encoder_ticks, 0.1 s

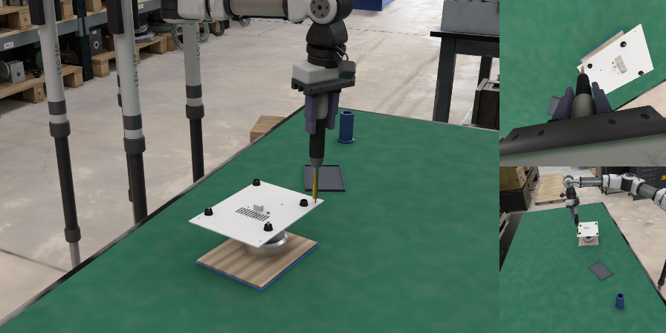R joints 68 99 -91 61 -80 97 23, 746 -388 263, -5 3 -100, -50 -86 0, 34. Torso joints 677. Base. Camera 1157 -1436 670, -43 81 -40, 88 47 -1
2822,3180,1017,2741,1135,3153,2315,34,677,0,0,2048

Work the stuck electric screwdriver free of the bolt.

2825,3179,1017,2745,1135,3153,2316,0,677,0,0,2048
